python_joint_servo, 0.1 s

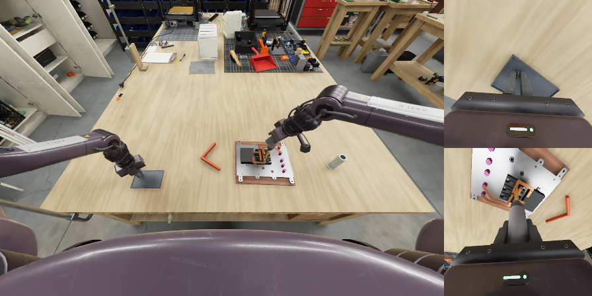R joints 100 59 -112 108 -54 -6 107, 533 -222 212, 33 20 -92, -50 87 1, 36. L joints 80 60 -121 79 -51 2 -36, 453 422 22, 0 0 -100, 54 -84 0, 9. Torso joints 785. Base. Head 0 55. Camera 130 0 724, 57 0 -82, 0 -100 0
right.servo_j([1.740, 1.032, -1.949, 1.881, -0.947, -0.106, 1.865])
right.gripper.move(0.036)
left.servo_j([1.404, 1.043, -2.106, 1.385, -0.885, 0.030, -0.628])
left.gripper.move(0.009)
torso.move(0.785)
base.move(0.000, 0.000, 0.000)
head.move(-0.002, 0.959)

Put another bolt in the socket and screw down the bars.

right.servo_j([1.737, 1.032, -1.950, 1.884, -0.945, -0.109, 1.865])
right.gripper.move(0.000)
left.servo_j([1.390, 1.032, -2.106, 1.369, -0.873, 0.037, -0.632])
